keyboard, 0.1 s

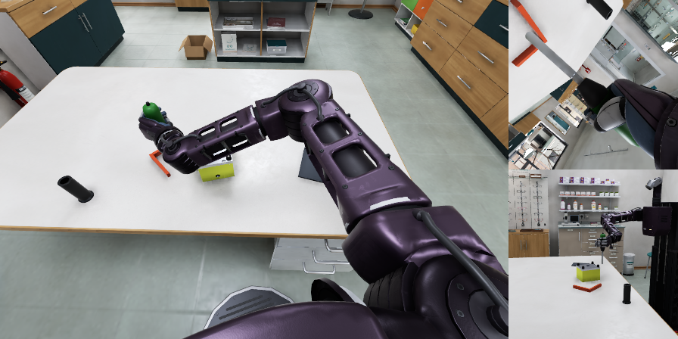R -251 373 449, -4 8 100, -99 12 -5, 0, tips 13 35 101, 18 38 104, 4 31 102, -10 38 102, -24 41 91. Base. Head -18 54. Camera 1398, 0 81 59, 100 0 0

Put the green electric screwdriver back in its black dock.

> a3
